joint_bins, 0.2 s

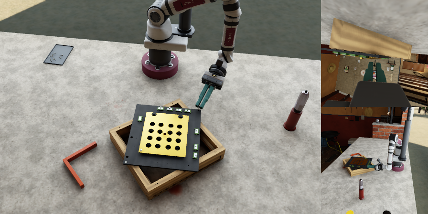R joints -74 53 125 -111 86 -29, 301 198 93, 89 -34 -30, 35 94 -4, 6. Camera 1135 170 966, -67 -10 -73, -15 99 0

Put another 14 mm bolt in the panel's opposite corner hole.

128 129 128 128 128 128 0
